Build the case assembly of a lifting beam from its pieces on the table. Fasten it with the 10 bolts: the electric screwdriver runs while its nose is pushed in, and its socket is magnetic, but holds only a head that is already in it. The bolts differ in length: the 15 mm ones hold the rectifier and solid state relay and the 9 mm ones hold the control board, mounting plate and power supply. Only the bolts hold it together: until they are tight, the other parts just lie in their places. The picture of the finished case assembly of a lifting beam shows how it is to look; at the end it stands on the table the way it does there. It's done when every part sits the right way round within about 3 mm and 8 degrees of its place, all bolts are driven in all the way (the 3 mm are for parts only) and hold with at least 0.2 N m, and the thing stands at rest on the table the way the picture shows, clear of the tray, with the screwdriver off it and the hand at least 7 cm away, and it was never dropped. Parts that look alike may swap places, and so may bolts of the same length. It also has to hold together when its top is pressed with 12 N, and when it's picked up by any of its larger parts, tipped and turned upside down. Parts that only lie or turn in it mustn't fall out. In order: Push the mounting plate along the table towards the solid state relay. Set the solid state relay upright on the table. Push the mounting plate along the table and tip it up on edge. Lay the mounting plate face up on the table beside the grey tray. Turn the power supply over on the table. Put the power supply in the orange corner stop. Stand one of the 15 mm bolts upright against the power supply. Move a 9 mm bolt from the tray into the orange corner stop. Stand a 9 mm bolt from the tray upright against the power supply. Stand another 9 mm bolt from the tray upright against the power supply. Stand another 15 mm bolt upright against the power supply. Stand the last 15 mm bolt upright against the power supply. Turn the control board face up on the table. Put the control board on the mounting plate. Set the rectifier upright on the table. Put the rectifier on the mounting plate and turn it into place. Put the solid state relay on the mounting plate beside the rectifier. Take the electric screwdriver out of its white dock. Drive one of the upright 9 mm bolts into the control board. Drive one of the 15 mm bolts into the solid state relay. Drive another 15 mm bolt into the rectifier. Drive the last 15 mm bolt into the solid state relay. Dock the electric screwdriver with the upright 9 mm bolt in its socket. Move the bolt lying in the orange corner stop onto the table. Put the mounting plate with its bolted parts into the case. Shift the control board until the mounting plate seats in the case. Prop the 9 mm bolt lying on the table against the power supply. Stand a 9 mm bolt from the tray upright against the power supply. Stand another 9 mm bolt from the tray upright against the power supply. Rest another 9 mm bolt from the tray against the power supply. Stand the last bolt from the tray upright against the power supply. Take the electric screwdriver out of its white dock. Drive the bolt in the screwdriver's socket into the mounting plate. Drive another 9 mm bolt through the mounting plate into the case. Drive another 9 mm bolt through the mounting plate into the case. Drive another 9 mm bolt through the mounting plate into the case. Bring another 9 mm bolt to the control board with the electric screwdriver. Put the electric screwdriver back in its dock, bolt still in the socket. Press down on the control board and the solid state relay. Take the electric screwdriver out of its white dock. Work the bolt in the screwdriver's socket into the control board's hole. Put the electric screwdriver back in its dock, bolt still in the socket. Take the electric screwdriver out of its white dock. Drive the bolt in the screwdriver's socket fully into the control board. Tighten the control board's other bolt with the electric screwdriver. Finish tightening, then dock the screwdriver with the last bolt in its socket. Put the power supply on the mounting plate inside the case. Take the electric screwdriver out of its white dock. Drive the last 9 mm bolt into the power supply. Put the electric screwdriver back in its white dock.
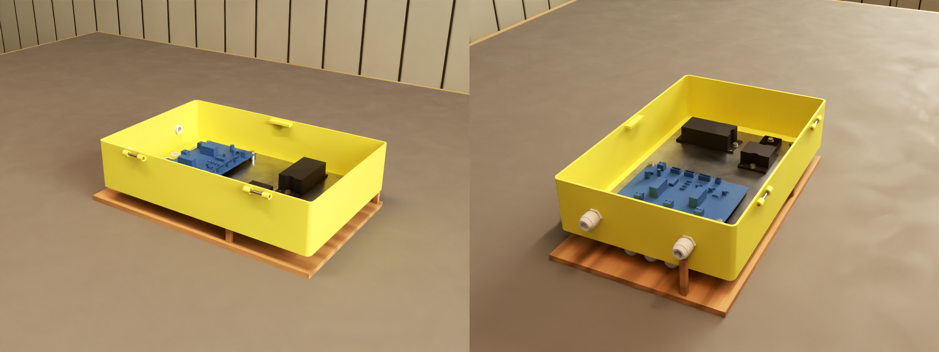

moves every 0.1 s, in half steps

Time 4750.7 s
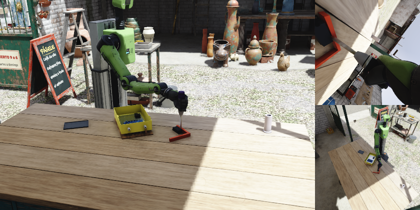C521 R530662657511512401598517513000t536565602i520536571m506535570r491531566e451653752

R501500502
R501498502
R499496503m500508487
R499492503
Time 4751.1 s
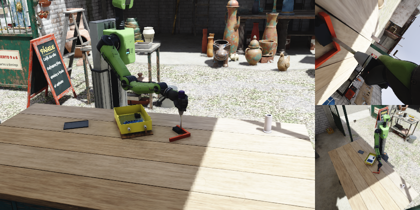C521 R530662657511512401598518513000t536565602i520536571m506535570r491531566e450653752

R499486503t497505498
R501480502
R501474502
R501472502
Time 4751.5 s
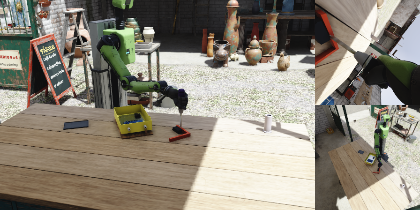C521 R530658657511512401598517513000t536565602i520536571m506535570r491531566e450653752

R500476500m499508488
hold
hold
hold
Rt498505497
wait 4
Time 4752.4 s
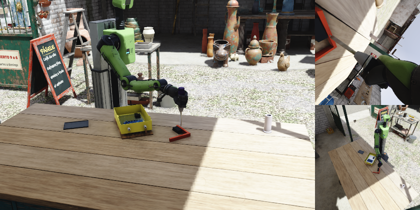C521 R530656657511512401598517512000t536565602i520536571m505535570r491531566e450653752

Rm500508487r498511484
hold
hold
Rt498505496
hold
hold
Rr499512485
hold
hold
Rt498504498m501508488
hold
hold
hold
Rt497504498
hold
Rm500508488
hold
hold
hold
Rm499508488
hold
Rr499512485
hold
hold
hold
hold
Rt498504498
hold
hold
Rm500508487
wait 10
